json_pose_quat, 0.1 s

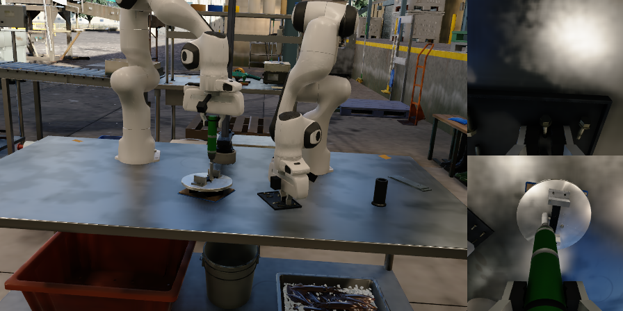R 418 -9 1009, -1 0 -100, -26 -97 0, 30. L 458 245 775, -2 4 -100, 89 46 0, 10. Camera 1883 149 1309, -96 -6 -27, -7 100 4
{"right": {"position": [0.418, -0.009, 1.009], "rotation": [0.001, 0.991, -0.132, -0.003], "gripper": 0.030}, "left": {"position": [0.458, 0.245, 0.775], "rotation": [0.017, -0.521, -0.853, -0.010], "gripper": 0.010}}

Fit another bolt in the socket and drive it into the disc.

{"right": {"position": [0.418, -0.009, 1.010], "rotation": [0.003, 0.991, -0.132, -0.004], "gripper": 0.000}, "left": {"gripper": 0.000}}
